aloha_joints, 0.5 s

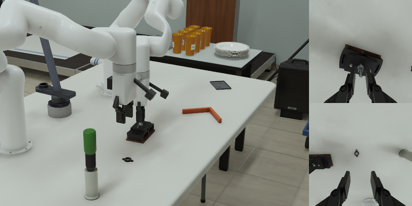R joints 100 -38 -75 129 -40 68 41, 464 -224 186, 0 0 -100, 9 -100 0, 46. L joints 158 -39 -107 121 -49 57 104, 403 -10 92, 2 2 -100, 43 -90 0, 24. Camera 1199 -1410 786, -43 82 -37, 88 47 2
[2.766, -0.678, -1.863, 2.117, -0.847, 0.988, 1.819, 0.27, 1.751, -0.670, -1.315, 2.253, -0.701, 1.190, 0.720, 0.52]

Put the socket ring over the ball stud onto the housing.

[2.456, -0.609, -1.631, 2.218, -0.784, 1.014, 1.659, 0.12, 1.953, -0.635, -1.598, 2.334, -0.801, 0.969, 0.790, 0.52]
